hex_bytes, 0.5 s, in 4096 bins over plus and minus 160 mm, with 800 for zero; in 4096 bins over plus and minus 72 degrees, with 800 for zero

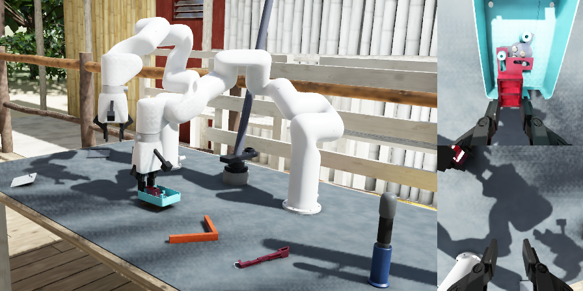R -362 328 1537, 0 100 0, -99 0 -15, 41. L -224 460 1399, -3 100 3, -63 0 -78, 31. Camera 518, 1 22 97, 100 -4 0

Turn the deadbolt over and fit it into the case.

8008008008008008008B6800800800800800800FEC
